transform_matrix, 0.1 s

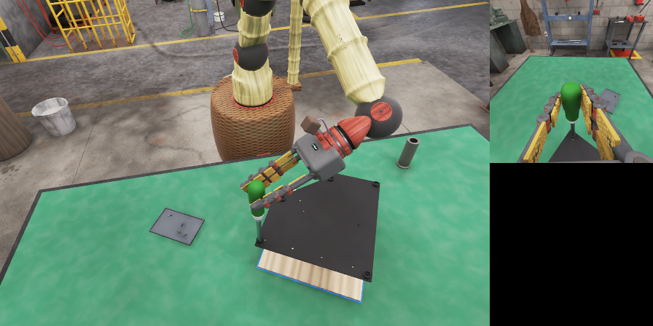R 688 -126 306, 7 -87 -48, -100 -8 0, 35. Base. Camera 1067 -198 776, -71 10 -70, 20 98 -6
matrix: 0.040 -0.997 0.072 0.688 -0.477 -0.083 -0.875 -0.126 0.878 0.001 -0.479 0.306; gripper: 0.035
base: 0.000 0.000 0.000

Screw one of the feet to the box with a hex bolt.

matrix: 0.041 -0.997 0.073 0.687 -0.479 -0.083 -0.874 -0.127 0.877 0.001 -0.481 0.302; gripper: 0.026
